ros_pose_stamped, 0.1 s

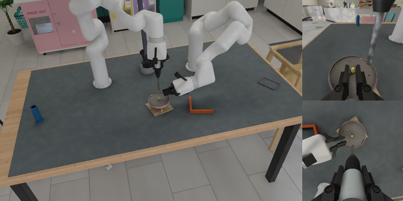R 366 -4 279, 1 0 -100, -32 -95 0, 34. L 403 39 108, -2 -98 -21, -100 2 0, 12. Camera 1552 -257 1082, -74 13 -66, 22 97 -6
right_pose: {position: {x: 0.3656, y: -0.0040, z: 0.2789}, orientation: {x: -0.987, y: 0.162, z: -0.005, w: 0.001}}
right_gripper: {position: 0.0336}
left_pose: {position: {x: 0.4026, y: 0.0388, z: 0.1076}, orientation: {x: 0.546, y: -0.554, z: 0.441, w: 0.448}}
left_gripper: {position: 0.0120}

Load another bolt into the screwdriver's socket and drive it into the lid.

right_pose: {position: {x: 0.3561, y: -0.0019, z: 0.2663}, orientation: {x: -0.991, y: 0.136, z: -0.001, w: 0.002}}
right_gripper: {position: 0.0000}
left_pose: {position: {x: 0.4025, y: 0.0386, z: 0.1076}, orientation: {x: 0.546, y: -0.554, z: 0.441, w: 0.448}}
left_gripper: {position: 0.0115}
